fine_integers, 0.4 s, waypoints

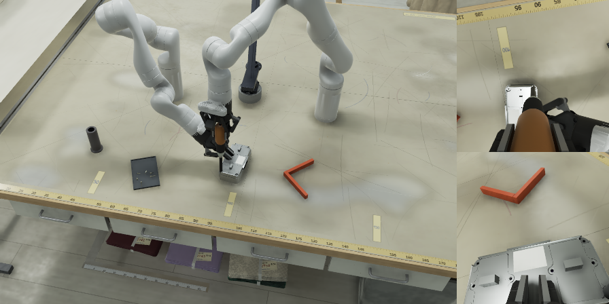R 417 -10 69, 6 74 -67, 95 -25 -20, 12. L 486 -16 239, 1 -1 -100, -16 -99 1, 36. Camera 1592 259 1328, -68 -15 -72, -21 98 -1
41683,-954,6927,-19706,-13863,-6837,1170,48553,-1622,23879,31241,-2453,124,3609

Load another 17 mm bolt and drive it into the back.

41302,-1049,6052,-19787,-13843,-6575,1200,48435,-1521,23216,31283,-2458,67,49
